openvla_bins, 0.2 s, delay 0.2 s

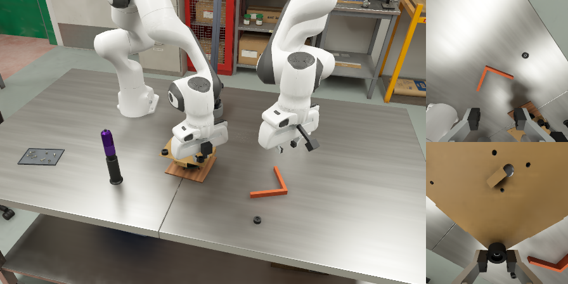R -42 50 1209, -1 79 61, 86 -31 41, 24. L 224 13 1062, 0 79 61, -86 31 -41, 44. Camera 1653, 1 -80 -61

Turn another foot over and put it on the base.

128 129 129 128 128 128 0 128 128 128 128 128 128 142
